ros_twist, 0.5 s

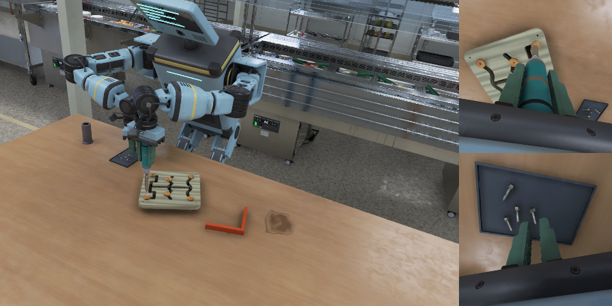R 389 -108 37, 0 0 -100, -92 -39 0, 13. L 637 145 204, 1 0 -100, -1 -100 0, 30. Base. Camera 1470 762 838, -81 -32 -50, -42 90 11

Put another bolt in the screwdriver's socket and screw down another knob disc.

right_twist: {linear: {x: 0.000, y: 0.000, z: -0.012}, angular: {x: 0.00, y: 0.00, z: 0.00}}
right_gripper: {position: 0.013}
left_twist: {linear: {x: 0.000, y: 0.000, z: 0.000}, angular: {x: 0.00, y: 0.00, z: 0.00}}
left_gripper: {position: 0.001}
cmd_vel: {linear: {x: 0.000, y: 0.000}, angular: {z: 0.000}}
